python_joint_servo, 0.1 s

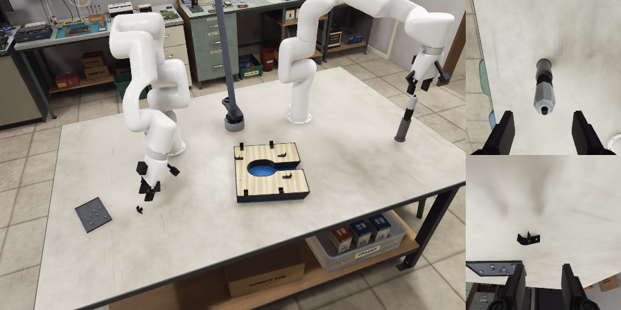R joints -13 -12 -2 157 -55 29 -75, 405 -469 102, 15 -45 -88, 95 31 1, 40. L joints 0 0 -46 110 0 69 -45, 396 670 265, 0 0 -100, 1 -100 0, 62. Camera 1276 -384 923, -74 21 -64, 32 95 -6
right.servo_j([-0.227, -0.202, -0.041, 2.739, -0.969, 0.508, -1.312])
right.gripper.move(0.040)
left.servo_j([0.008, 0.008, -0.801, 1.928, 0.005, 1.207, -0.786])
left.gripper.move(0.062)

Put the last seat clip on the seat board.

right.servo_j([-0.354, -0.248, -0.084, 2.851, -1.455, 0.316, -1.194])
left.servo_j([0.008, 0.008, -0.800, 1.928, 0.004, 1.207, -0.785])
